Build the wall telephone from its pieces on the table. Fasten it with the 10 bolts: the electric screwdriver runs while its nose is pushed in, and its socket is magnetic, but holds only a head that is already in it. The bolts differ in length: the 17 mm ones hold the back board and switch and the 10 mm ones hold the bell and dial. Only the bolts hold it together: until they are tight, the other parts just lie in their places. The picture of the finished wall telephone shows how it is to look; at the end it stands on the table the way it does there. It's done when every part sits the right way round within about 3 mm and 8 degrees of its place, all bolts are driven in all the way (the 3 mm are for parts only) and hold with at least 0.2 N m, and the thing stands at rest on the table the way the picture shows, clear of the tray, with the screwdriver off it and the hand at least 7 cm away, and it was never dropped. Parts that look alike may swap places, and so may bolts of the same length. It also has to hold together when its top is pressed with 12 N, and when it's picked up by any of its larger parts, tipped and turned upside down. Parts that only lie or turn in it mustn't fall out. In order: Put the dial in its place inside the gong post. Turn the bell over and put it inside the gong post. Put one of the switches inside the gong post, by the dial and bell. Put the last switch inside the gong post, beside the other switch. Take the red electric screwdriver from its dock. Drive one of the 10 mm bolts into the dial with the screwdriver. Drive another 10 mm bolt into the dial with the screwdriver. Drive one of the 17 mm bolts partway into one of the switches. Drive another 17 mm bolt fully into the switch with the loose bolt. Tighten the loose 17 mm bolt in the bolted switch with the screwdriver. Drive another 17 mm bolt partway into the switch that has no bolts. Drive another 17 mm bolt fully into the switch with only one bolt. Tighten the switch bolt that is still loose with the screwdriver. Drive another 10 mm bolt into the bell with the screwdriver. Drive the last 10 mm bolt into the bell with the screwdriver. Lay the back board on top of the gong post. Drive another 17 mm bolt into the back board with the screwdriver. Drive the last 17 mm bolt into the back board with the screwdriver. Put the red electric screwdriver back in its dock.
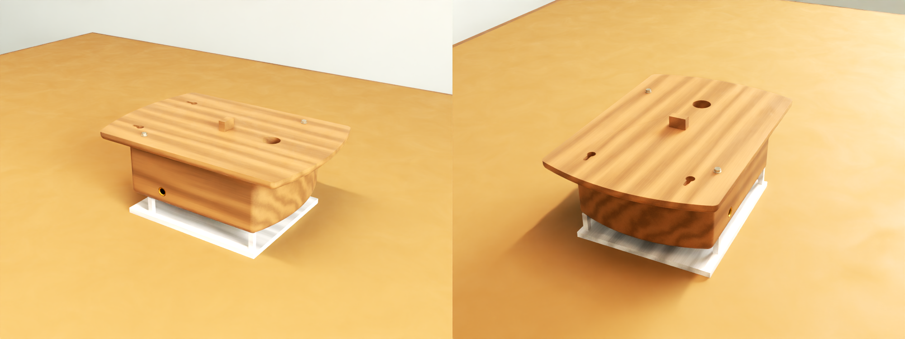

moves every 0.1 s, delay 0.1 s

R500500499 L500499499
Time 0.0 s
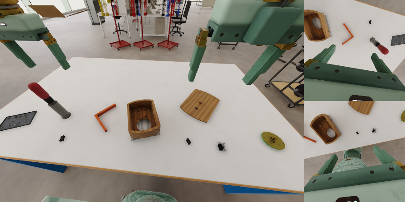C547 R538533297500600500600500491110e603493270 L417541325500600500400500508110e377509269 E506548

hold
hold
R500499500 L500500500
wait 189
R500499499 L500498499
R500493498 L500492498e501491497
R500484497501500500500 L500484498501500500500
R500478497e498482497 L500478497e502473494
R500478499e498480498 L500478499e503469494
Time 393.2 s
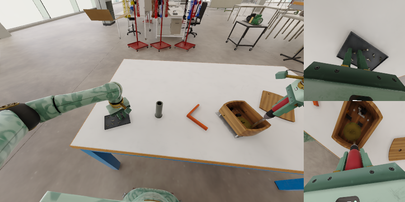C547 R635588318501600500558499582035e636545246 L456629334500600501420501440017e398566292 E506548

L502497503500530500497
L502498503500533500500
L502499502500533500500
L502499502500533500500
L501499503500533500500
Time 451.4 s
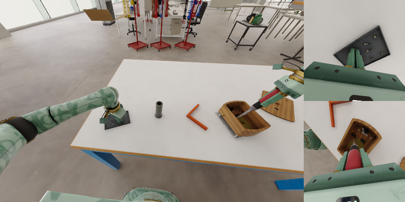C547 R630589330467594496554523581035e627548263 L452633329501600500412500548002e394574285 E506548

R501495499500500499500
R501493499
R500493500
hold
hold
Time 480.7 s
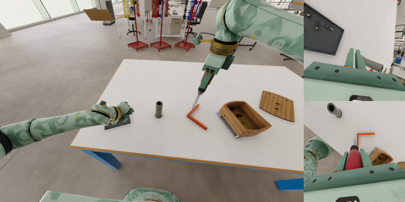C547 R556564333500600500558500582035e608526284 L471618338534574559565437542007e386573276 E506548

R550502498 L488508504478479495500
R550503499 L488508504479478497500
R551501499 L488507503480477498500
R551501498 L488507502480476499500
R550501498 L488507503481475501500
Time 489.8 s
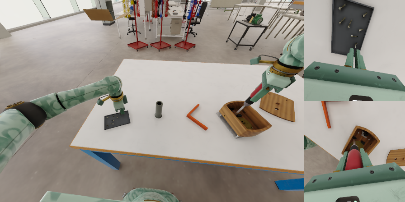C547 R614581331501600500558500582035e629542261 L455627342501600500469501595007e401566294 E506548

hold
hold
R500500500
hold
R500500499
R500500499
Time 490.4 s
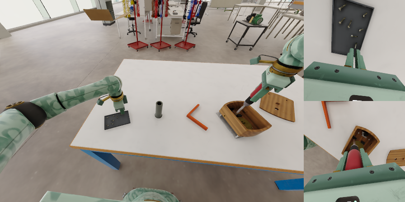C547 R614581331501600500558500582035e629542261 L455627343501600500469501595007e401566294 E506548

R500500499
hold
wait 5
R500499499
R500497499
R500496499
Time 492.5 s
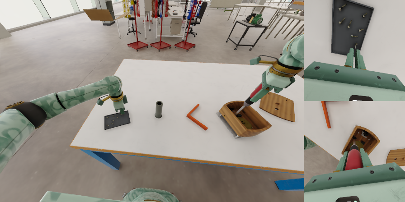C547 R614581331501600500558499582035e629542261 L455627343501600500469501595007e401566294 E506548

hold
hold
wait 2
R500498499
R500496499
R499496500
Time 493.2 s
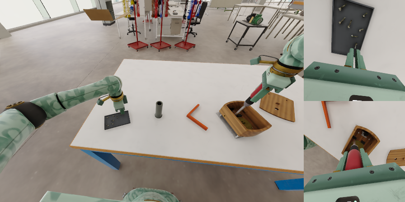C547 R614581331501600500558500582035e629542261 L455627342501600500469501595007e401566294 E506548

hold
R499499500
R500500499
R500500499
R499500499
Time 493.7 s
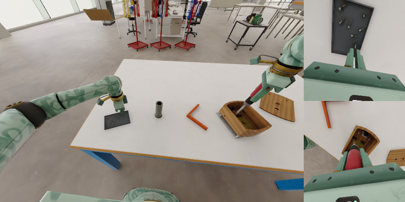C547 R614581331501600500558500582035e629542261 L455627343501600500469501595007e401566294 E506548

R499500499
hold
hold
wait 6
R500498500
R500497500
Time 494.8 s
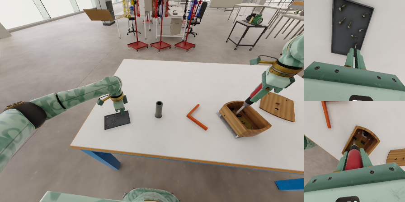C547 R614581331501600500558499582035e629542261 L455627343501600500469501595007e401566294 E506548

R501497500
hold
hold
R500500499
hold
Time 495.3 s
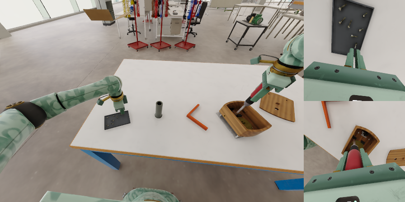C547 R614581331501600500558500582035e629541261 L455627343501600500469501595007e401566294 E506548

R499500499
R499501500
hold
hold
hold
R500501499
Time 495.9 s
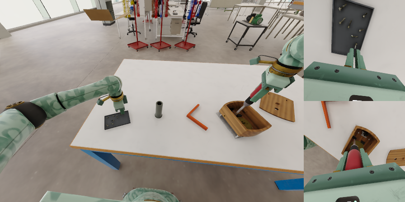C547 R614581331501600500558499582035e629542261 L455627343501600500469501595007e401566294 E506548

hold
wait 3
R500498500
R500497499
R500496499
hold
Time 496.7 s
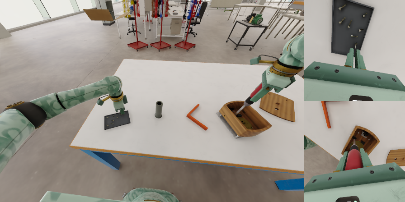C547 R614581331501600500558500582035e629541261 L455627342501600500469501595007e401566294 E506548

R499499499
hold
R500500499
R500500499
hold
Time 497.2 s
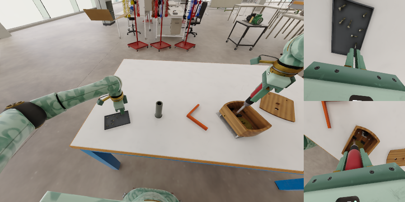C547 R614581331501600500558500582035e629542261 L455627343501600500469501595007e401566294 E506548

R499500499
hold
hold
hold
hold
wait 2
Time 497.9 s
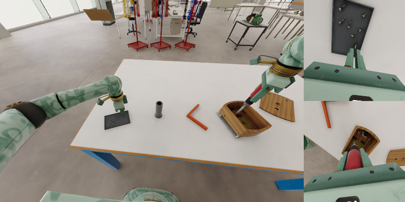C547 R614581331501600500558499582035e629542261 L455627343501600500469501595007e401566294 E506548

hold
R500498500
R500497500
R501496500
hold
R500498500
R500500500
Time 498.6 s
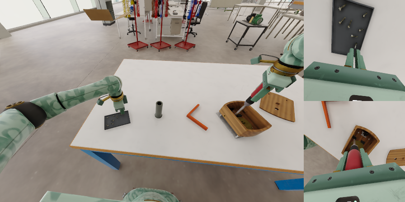C547 R614581331501600500558500582035e629541261 L455627343501600500469501595007e401566294 E506548

hold
R500500499
hold
R499500499
hold
R500500499
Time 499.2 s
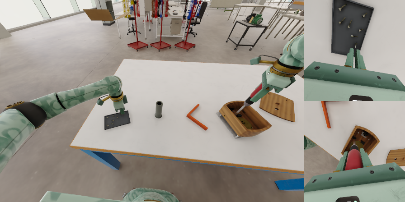C547 R614581331501600500558499582035e629542261 L455627343501600500469501595007e401566294 E506548

hold
hold
hold
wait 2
R500498499
R500496500
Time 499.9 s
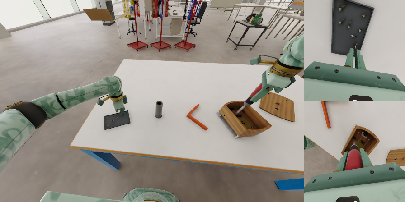C547 R614581331501600500558499582035e629542261 L455627343501600500469501595007e401566294 E506548

R499496500
R498497500
R498499499
R499500499
hold
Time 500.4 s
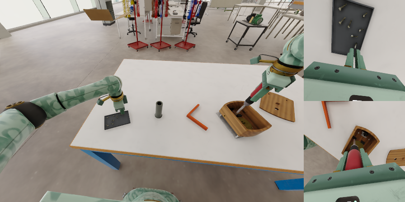C547 R614581331501600500558500582035e629541261 L455627343501600500469501595007e401566294 E506548

R500500500
hold
R500500499
hold
hold
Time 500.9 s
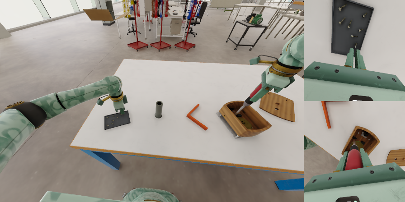C547 R614581331501600500558499582035e629542261 L455627343501600500469501595007e401566294 E506548

hold
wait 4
R499498499
R500497499
R500496499
R500497498
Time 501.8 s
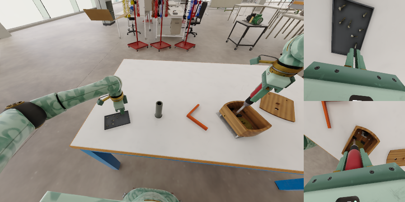C547 R614581331501600500558500582035e629541261 L455627342501600500469501595007e401566294 E506548

hold
R500499499
R500500500
R500500500
R500500499
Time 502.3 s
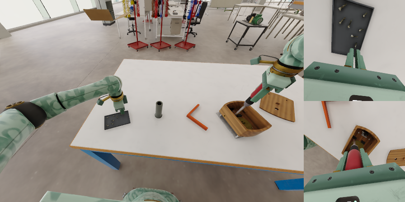C547 R614581331501600500558500582035e629542261 L455627343501600500469501595007e401566294 E506548

R500500499
hold
hold
hold
hold
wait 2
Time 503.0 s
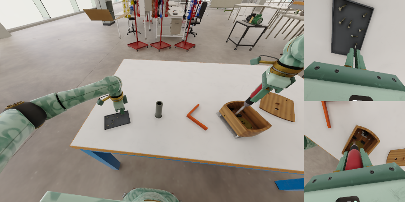C547 R614581331501600500558499582035e629542261 L455627343501600500469501595007e401566294 E506548

hold
R500499499
R500497499
R500496500
hold
R500498500
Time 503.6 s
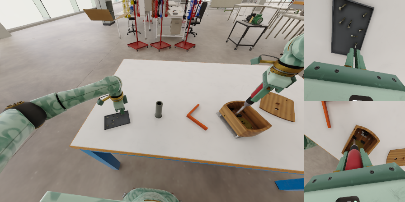C547 R614581331501600500558500582035e629541261 L455627343501600500469501595007e401566294 E506548

R500499500
R500500499
R500500499
R500500499
R500500499
hold
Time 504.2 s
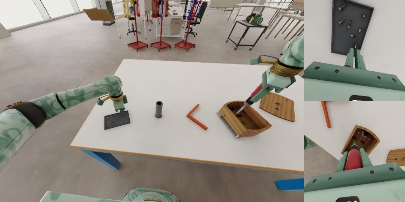C547 R615581331501600500558500582035e629542261 L455627343501600500469501595007e401566294 E506548

hold
hold
hold
hold
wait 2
R500499499
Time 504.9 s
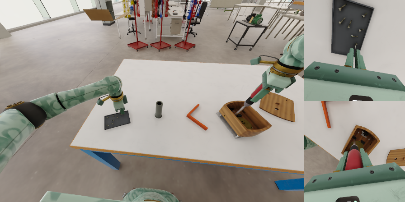C547 R615581331501600500558499582035e629542261 L455627343501600500469501595007e401566294 E506548

R500497499
R500496500
R499497502
hold
R499499500
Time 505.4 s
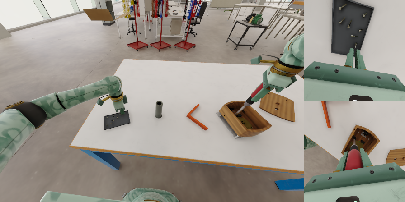C547 R614581331501600500558500582035e629541261 L455627343501600500469501595007e401566294 E506548

R500500499
R500500499
R500500499
hold
R500501500
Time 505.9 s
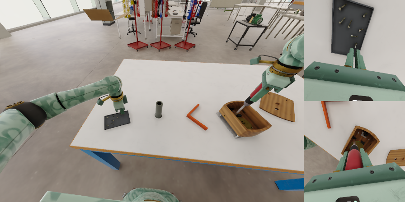C547 R614581331501600500558499582035e629542261 L455627343501600500469501595007e401566294 E506548

hold
hold
hold
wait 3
R500499499
R500497499
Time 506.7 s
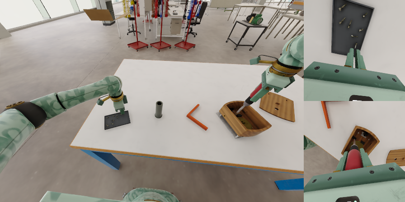C547 R614581331501600500558500582035e629542262 L455627343501600500469501595007e401566294 E506548

R499496499
R498496499
R498498499
R499500499
hold
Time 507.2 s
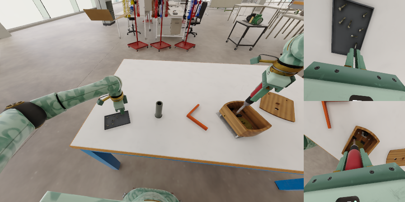C547 R614581331501600500558500582035e629541261 L455627343501600500469501595007e401566294 E506548

R500500499
R499500499
R499500499
hold
hold
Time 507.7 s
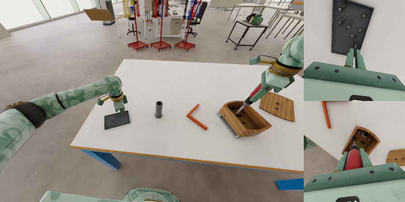C547 R614581331501600500558499582035e629542261 L455627343501600500469501595007e401566294 E506548

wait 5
R500499500
R500497500
R500496499
R500497498
R500498498
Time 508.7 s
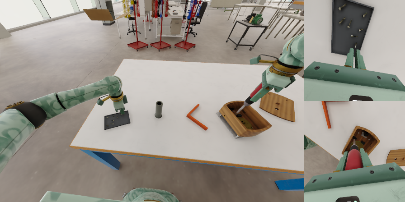C547 R614581331501600500558500582035e629541261 L455627342501600500469501595007e401566294 E506548

R500499499
R500500499
R500500499
R500500499
hold
R500501499
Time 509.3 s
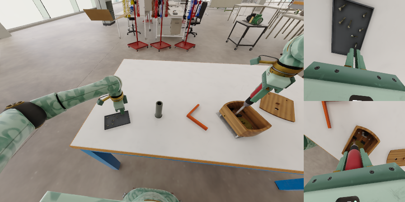C547 R614581331501600500558499582035e629542261 L455627343501600500469501595007e401566294 E506548

hold
hold
R500501500
hold
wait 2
R500499499
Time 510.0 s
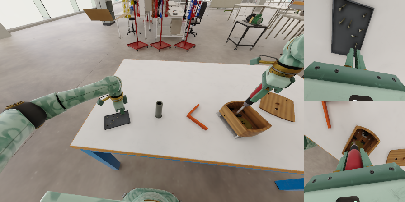C547 R614581331501600500558499582035e629542261 L455627343501600500469501595007e401566294 E506548

R500497499
R500496500
R500496501
R500498502
hold
